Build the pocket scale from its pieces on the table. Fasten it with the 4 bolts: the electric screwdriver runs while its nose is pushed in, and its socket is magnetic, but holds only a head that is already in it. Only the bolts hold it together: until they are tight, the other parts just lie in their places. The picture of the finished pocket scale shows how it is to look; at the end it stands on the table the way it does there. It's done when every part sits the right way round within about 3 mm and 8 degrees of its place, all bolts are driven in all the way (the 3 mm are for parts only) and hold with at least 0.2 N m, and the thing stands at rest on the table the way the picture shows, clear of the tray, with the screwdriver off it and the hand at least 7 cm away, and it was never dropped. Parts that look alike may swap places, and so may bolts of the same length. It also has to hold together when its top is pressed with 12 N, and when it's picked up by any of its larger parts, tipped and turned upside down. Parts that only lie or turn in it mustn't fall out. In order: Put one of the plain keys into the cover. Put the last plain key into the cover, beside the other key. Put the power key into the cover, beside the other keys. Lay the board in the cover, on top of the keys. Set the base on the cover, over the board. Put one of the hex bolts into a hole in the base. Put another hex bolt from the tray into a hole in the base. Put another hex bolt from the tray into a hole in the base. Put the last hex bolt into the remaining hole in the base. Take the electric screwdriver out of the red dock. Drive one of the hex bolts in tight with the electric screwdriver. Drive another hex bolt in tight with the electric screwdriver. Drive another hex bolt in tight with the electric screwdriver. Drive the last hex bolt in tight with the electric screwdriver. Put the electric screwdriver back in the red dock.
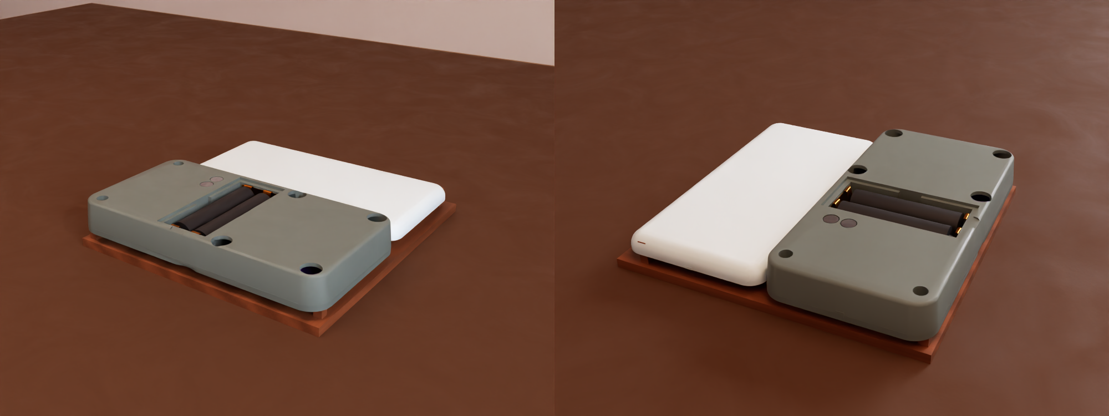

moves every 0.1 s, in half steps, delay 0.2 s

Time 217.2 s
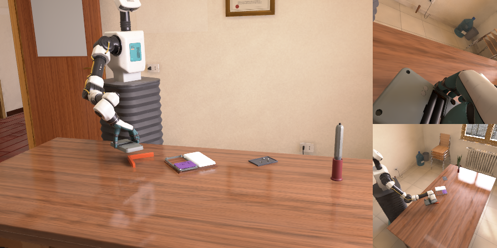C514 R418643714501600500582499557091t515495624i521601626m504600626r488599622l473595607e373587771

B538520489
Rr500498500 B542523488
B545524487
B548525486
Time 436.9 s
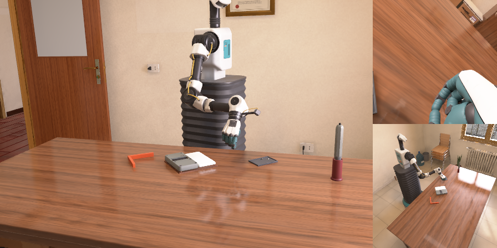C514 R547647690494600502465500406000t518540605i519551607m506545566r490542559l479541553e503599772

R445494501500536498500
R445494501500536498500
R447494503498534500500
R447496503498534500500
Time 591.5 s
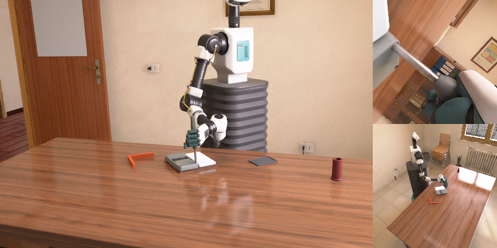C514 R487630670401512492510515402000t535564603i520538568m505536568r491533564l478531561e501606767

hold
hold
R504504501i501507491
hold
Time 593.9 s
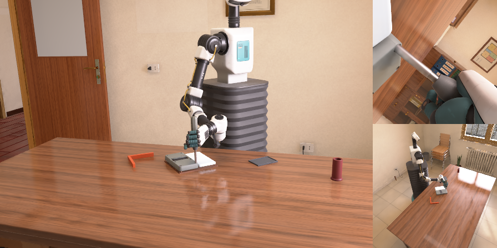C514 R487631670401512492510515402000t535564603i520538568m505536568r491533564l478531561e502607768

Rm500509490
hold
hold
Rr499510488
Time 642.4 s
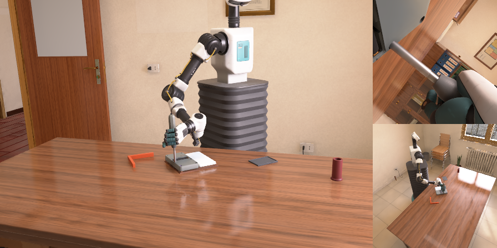C514 R462630675401513492510515402000t535564603i520538568m505536568r491533564l478531561e478594771

hold
R500502502i501507491m500509490
Rr499510488
R502504502
R504502503
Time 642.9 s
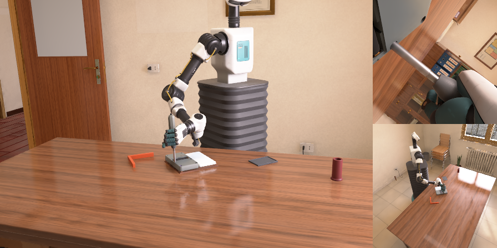C514 R462630675401513492510515402000t535564603i520538568m505536568r490533564l478531561e478594771

R504502503
R504504501
hold
R504502503
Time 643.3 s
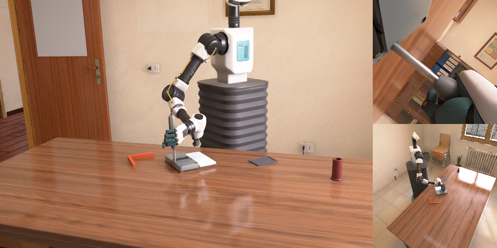C514 R462630675401513492510515402000t535564603i520538568m505536568r490533564l478531561e478594771

R504502503
hold
R502504502
hold
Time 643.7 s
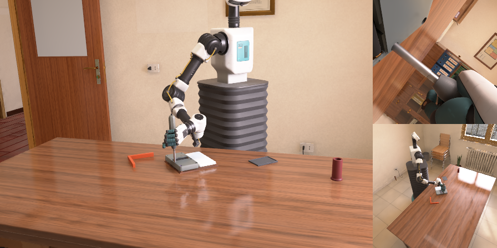C514 R462630675401512492510515402000t535564603i520538568m505536568r490533564l478531561e478595771

R504504503
Ri501507490r500510488
R502504500
hold
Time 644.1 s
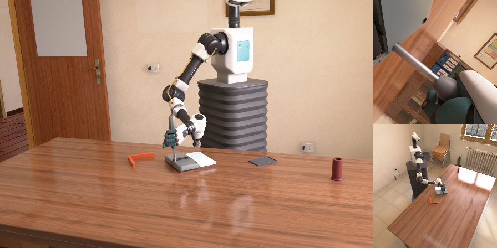C514 R463631675401512492510515402000t535564603i520538568m505536568r490533564l478531561e478595771

R504504503m500509490
R504504503r499510488
hold
hold
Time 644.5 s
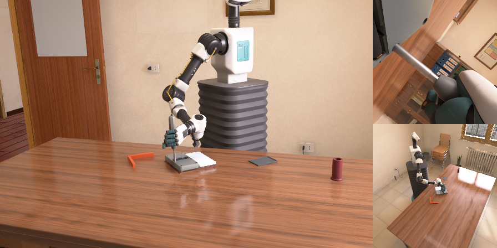C514 R463631675401512492510515402000t535564603i520538568m505536568r491533564l478531561e479595771

hold
R502504502
hold
hold
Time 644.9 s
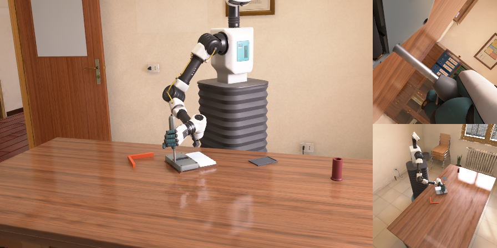C514 R463631675401512492510515402000t535564603i520538568m505536568r491533564l478531561e479595771

R504504503
hold
hold
R502504500
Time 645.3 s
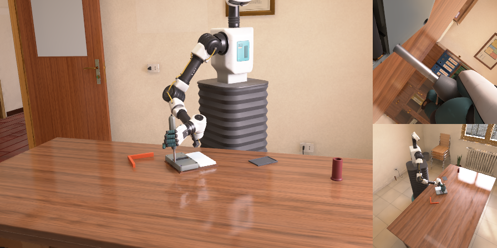C514 R462631675401512492510515402000t535564603i520538568m505536568r491533564l478531561e479595771

hold
hold
R504504503
hold
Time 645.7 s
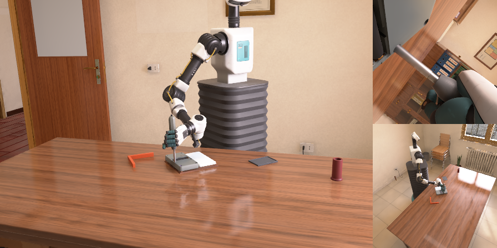C514 R462631675401512492510515402000t535564603i520538568m505536568r491533564l478531561e479595771

Rr498510488
hold
hold
Rm501509491r499510488
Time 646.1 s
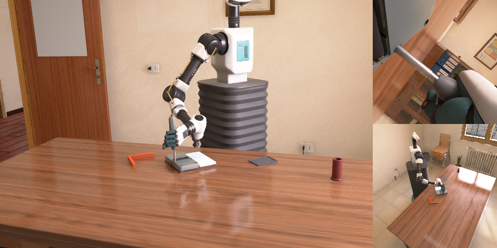C514 R463631675401512491510515402000t535564603i520538568m505536568r491533564l478531561e479595771

hold
hold
hold
R502504502
Rm500509490
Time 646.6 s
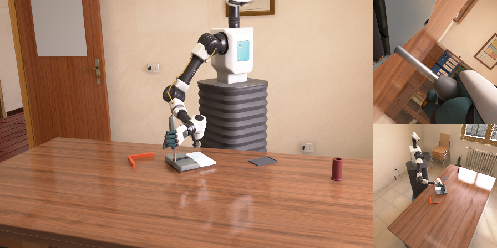C514 R463631675401512491510515402000t535564603i520538568m506537568r490533564l478531561e479595771

hold
hold
Rm499509491
hold
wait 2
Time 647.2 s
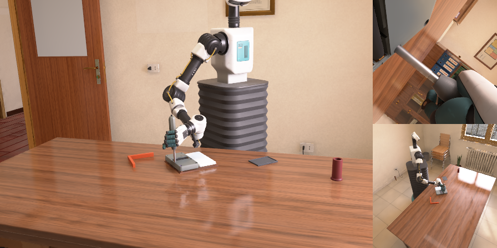C514 R463631675401512491510515402000t535564603i520538568m505536568r490533564l478531561e479595771

Rr500510488
Ri500507490
Rm500509490
hold
Rr499510488
hold
R504510501500496502500
R506516501497490506500
R515474496498490516500
R528396488502502531500
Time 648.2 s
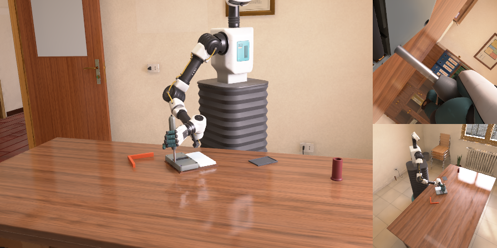C514 R463632675401512490511514402000t535564603i520538568m505536568r491533564l478531561e479595771

R522396489
R496488501499498492500i501507491
R478556513499492476500
R485538510
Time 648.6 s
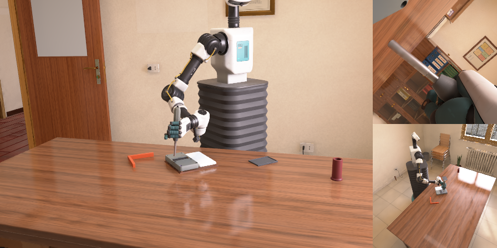C514 R466617673401499488511516402000t535564603i520538568m505536568r491533564l478531561e477593769

hold
R504496501500500498500
hold
hold
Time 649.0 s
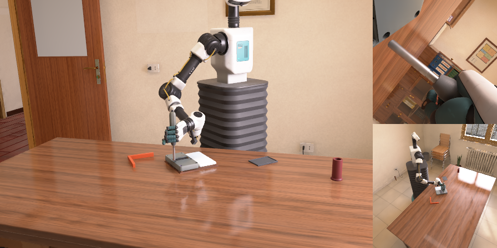C514 R463626675402509485516514402000t535564603i520538568m505536568r491533564l478531561e474591772

hold
hold
hold
Rl501509486
Rr498510488
hold
hold
Rr499510488
hold
hold
hold
hold
hold
hold
hold
hold
Rl500508486
Rm500509491
hold
hold
hold
Rl500508487
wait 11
R502488498
R502468498
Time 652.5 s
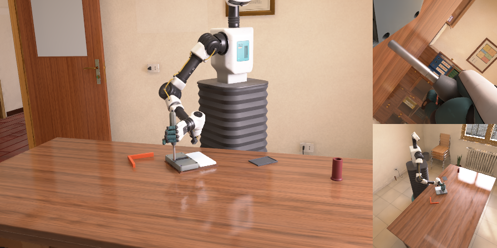C514 R463626675402509485516514402000t535564603i520538568m506536568r491533564l478531561e474591772

R502446500
R504432501
R509428495500502498500
R520434485500506498500
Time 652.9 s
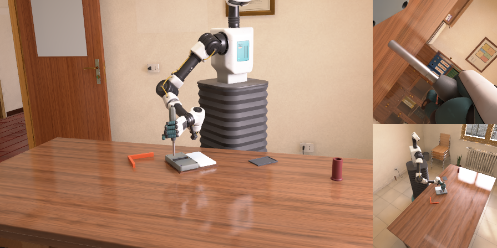C514 R463619674402509485516514402000t535564603i520538568m506536568r491533564l478531561e470587771

R532446470500512500500
R546466458500518500500i501508491
R555486451500522498500r500510488
R562496448500522498500
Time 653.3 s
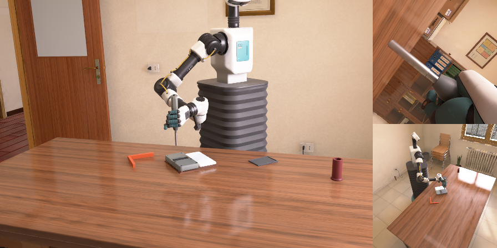C514 R467607670401509491511514402000t535564603i520538568m506536568r491533564l478531561e469584764

R557498451500518498500
R550496456500516498500r499510488
R539496465500512498500
R532496472500510498500
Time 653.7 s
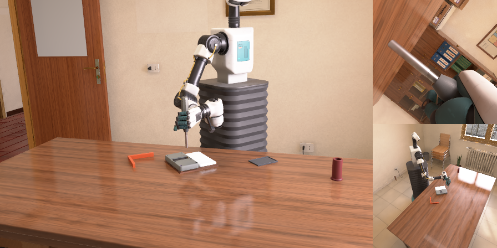C514 R479607660401510506496514401000t535564603i520538568m506536568r491533564l478531561e494600754

R525496481500508498500l501509486
hold
R504496501498500498500
hold
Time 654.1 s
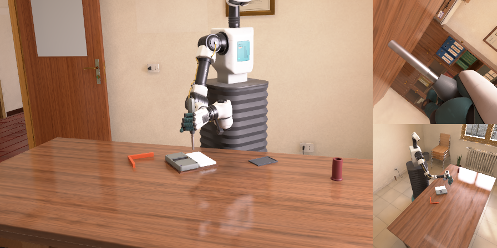C514 R485607655401510514488515402000t535564603i520538568m506536568r491533563l478531561e508601745

hold
Rr498510488
hold
R502494502 B500500502
B501500510
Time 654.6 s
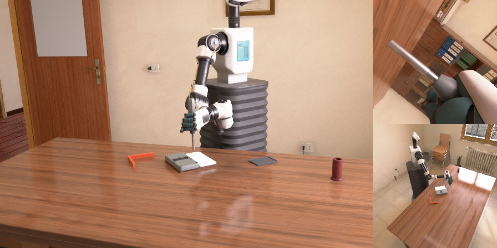C514 R485607655401511513488515402000t535564603i520538568m506536568r491533563l479531561e509601745

B503500521
B505500532
Rm499509491l500508487 B507500542
Rr499510489 B508500552
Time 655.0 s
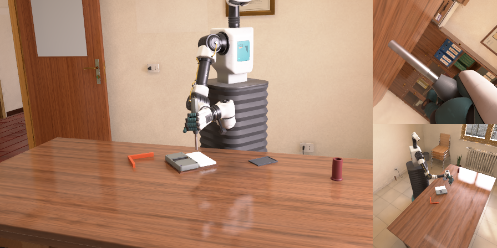C514 R489606652401511510492515401000t535564603i520538568m506536568r491533563l479531561e511601742

B509500561
Ri501507491 B510500567
B511500572
B511500577
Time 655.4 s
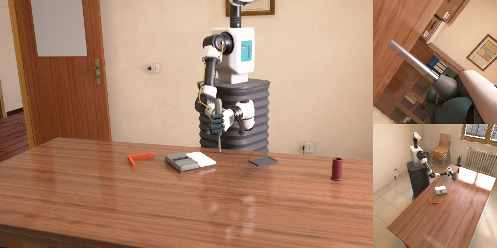C514 R516607639401511495506515401000t535564603i520538568m505536568r491533564l478531561e523601732

B511500578
B512500580
B512500578
B511500575
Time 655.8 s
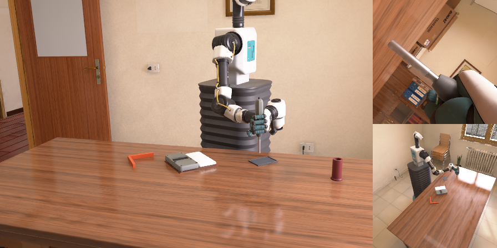C514 R558607628404511473528515405000t535564603i520538568m505536568r491533564l478531561e544601720

B511500572
Rm500509491 B510500566
B509500558
B507500550
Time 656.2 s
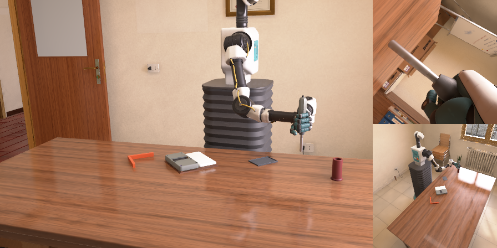C514 R601607627413510452549515414000t535564603i520538568m505536568r491533564l478531561e567601713

B506500541
B505500531
B503500520
hold
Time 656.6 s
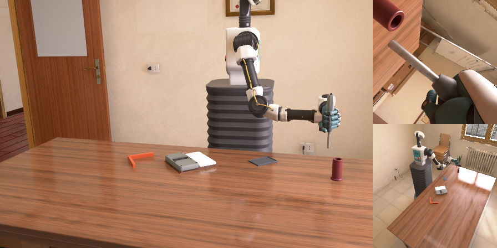C514 R630607632421510439562515423000t535564603i520538568m505536568r491533564l478531561e583601712

hold
hold
hold
hold
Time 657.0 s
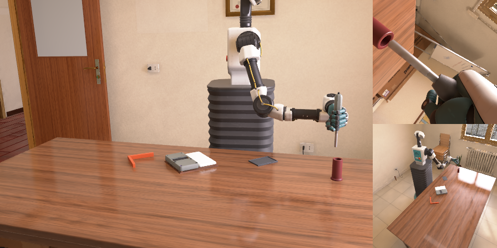C514 R637607634424510436565515425000t535564603i520538568m505536568r491533564l478531561e587601712

Rl500508487
hold
Ri500507491
hold
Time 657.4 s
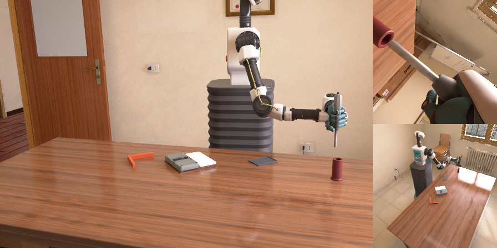C514 R637607633424511436565515425000t535564603i520538568m505536568r491533564l478531561e587601712

hold
hold
hold
hold
hold
hold
hold
Ri501507491m500509491
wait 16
R498496500
R494502481l501508486
R491508460
R489512446
R489518444
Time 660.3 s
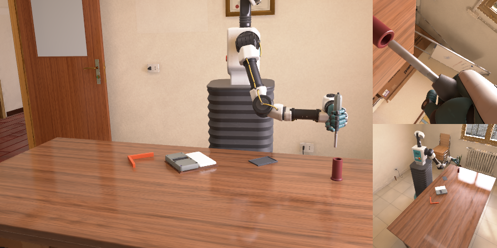C514 R636607632424510436565515425000t535564603i520538568m506536568r491533564l478531561e587601711

R491534458500500498500
R495550479
R497556495
R498554502
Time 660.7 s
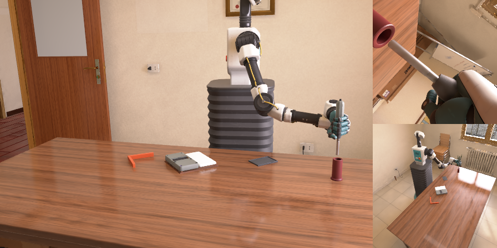C514 R634613621423510437564515425000t535564603i520538568m506536568r491533564l478531561e588598707

R498548502
R498538502i501507490
R500528502
R499522504l500508487
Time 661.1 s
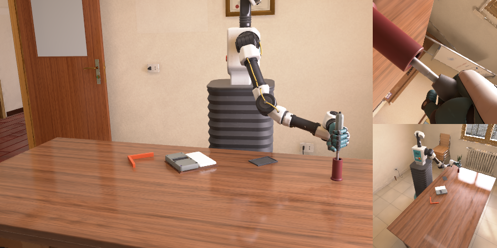C514 R634625620423510437564515425000t535564603i520538568m506536568r491533564l478531561e591599709

R500516502
R498512502
hold
hold
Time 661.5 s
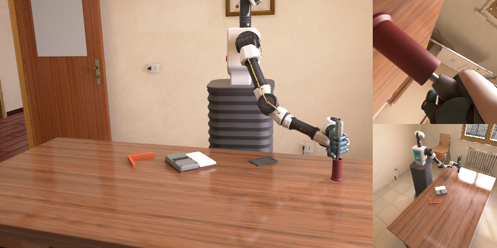C514 R634631620423510436564515425000t535564603i520538568m506536568r491533563l478531561e593599710

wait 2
Rr500511489
hold
R500496502
R500500502i500507491
R502502502r499510489
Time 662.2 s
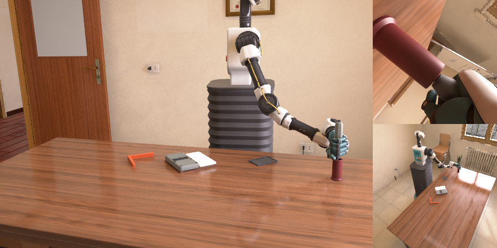C514 R634632619424510436564515425000t535564603i520538568m506536568r491533564l478531561e593599710

R502502502
R502502502r498510489
R499504504
R499504504
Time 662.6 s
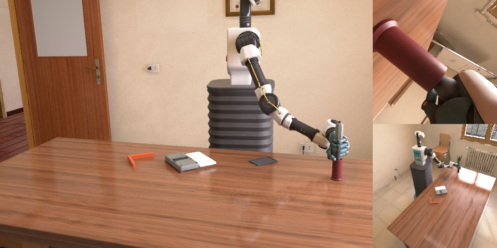C514 R634633619423510436564515425000t535564603i520538568m506536568r491533564l478531561e594599711

R500504502
R498504502i501507491
R498504502
R498494502
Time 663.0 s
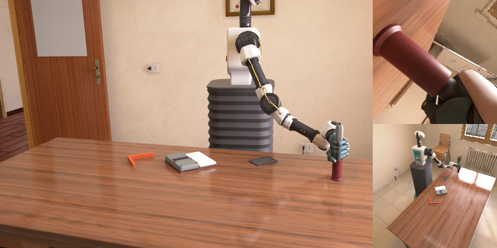C514 R635635619423511436564515425000t535564603i520538568m506536568r491533564l478531561e595598711

hold
hold
hold
hold
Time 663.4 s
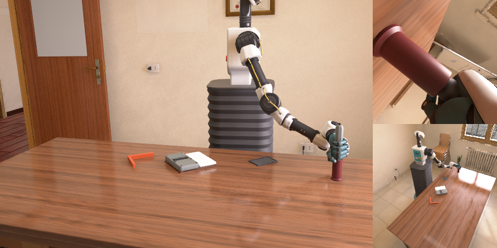C514 R635635619424511437564515425000t535564603i520538568m506536568r491533564l478531561e595598711

hold
hold
hold
R498494502l501509487
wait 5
Rl500508487
R498494502498500500500t499501500i500502499m500501499r500501499l499504495
Rt499491509i500498518m500501506r500501501
Rt497470521i501512545m499512535r499502520l500502506
Rt491445522i502547556m499540552r497529550l499510530
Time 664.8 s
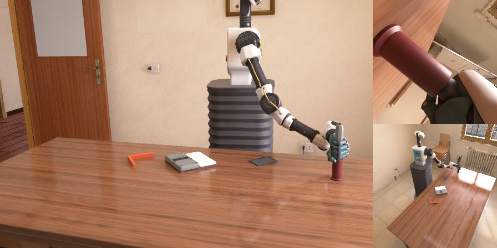C514 R635635619424510436564514425000t535563603i520537569m506536569r491532565l477531563e596598711

R494496501t481438510i503564538m497560545r496562553l494541545
Rt485460501i500550510m499556521r498569532l490567531
Rt489477496i499524498m501526504r500547506l495557509
Rt496490497m500514499r501517498l503529494
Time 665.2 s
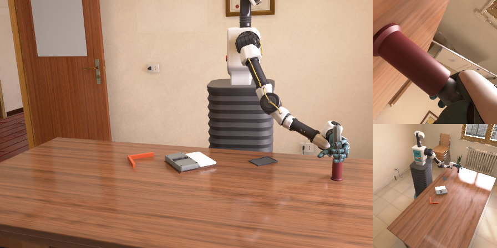C514 R635635619424510436564514425068t522503627i522589627m503583625r487575622l470554606e596598711

Rt498494498i500505499m500507500r500506499l503510495
Ri500503499l502506496
hold
R508496513l500504498
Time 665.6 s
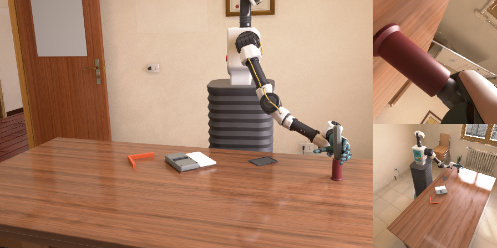C514 R635635619423510436564514425096t516489623i521604625m504604625r488605622l472598606e596598711

R528494528l499504498
R549492543
R560486550
R563482555
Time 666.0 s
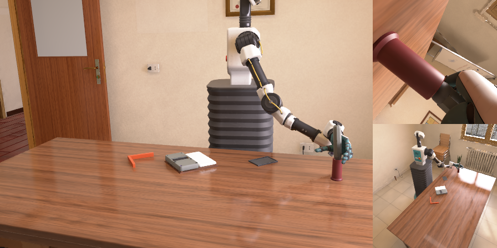C514 R638635623423510437564514425096t515488623i521606624m504606626r488607622l472604603e597598712

R565474555
R554468548
R541466538
R530470530
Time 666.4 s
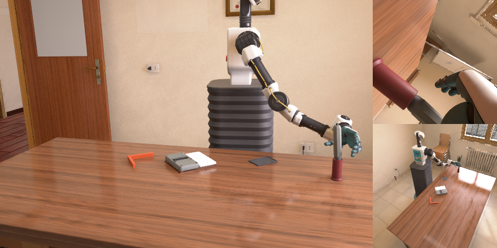C514 R652631634424510436564514425096t515488623i521606624m504606626r488607622l472604602e607598718

R528472528
R517480521
hold
R499496504
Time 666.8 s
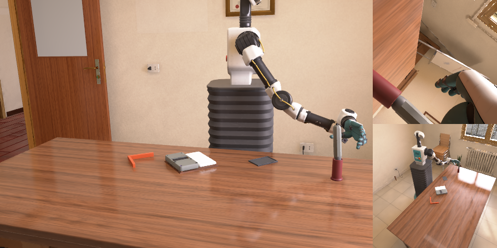C514 R658626639424510436564514425096t515488623i521606624m504606626r488607622l472604602e612597722

hold
hold
hold
hold
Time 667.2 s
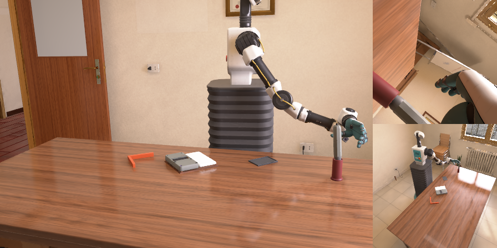C514 R659625640424510436564514425096t515488623i521606624m504606626r488607622l472604602e613596722

hold
hold
hold
hold
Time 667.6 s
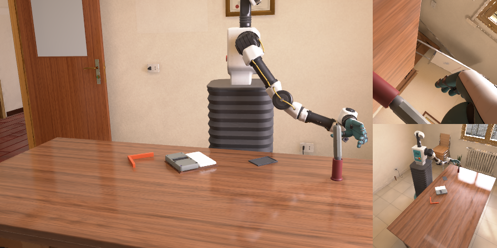C514 R659625640424510436564514425096t515488623i521606624m504606626r488607622l472604602e613596722

done
